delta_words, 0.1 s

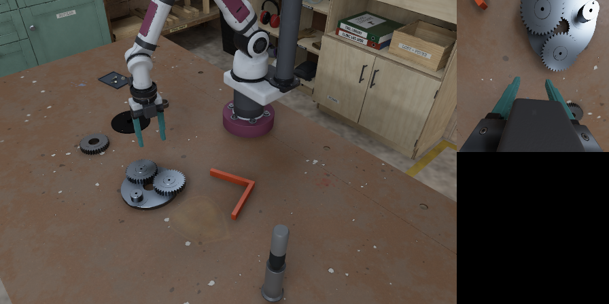R -218 686 865, 1 100 -1, -88 0 -47, 54. Camera 758, 0 65 76, 100 0 0

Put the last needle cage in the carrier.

R left 10 down 1 away 32 tipaway 1 cw 23
